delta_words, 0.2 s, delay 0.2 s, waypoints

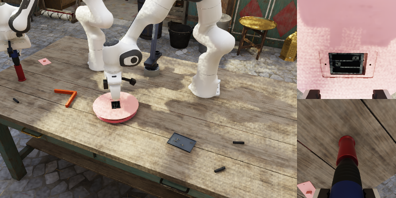R -767 672 1338, 0 100 0, -93 0 -37, 38. L -158 740 1050, -1 100 1, 18 1 -98, 61. Camera 1603, 1 59 81, 100 -2 0

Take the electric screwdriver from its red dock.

R up 5 near 1 tipaway 0 close 10 L right 6 near 3 tipaway 0 close 40
